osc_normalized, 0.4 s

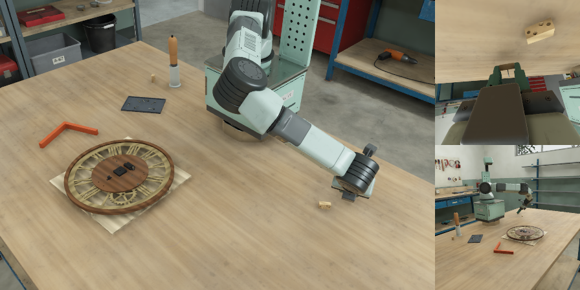R 69 425 38, -59 -21 -78, 34 -94 0, 30. Camera 889 698 791, -57 -54 -62, -70 71 2

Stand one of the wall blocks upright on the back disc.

[0.020, 0.012, 0.000, -0.144, 0.395, 0.011, 0.96]
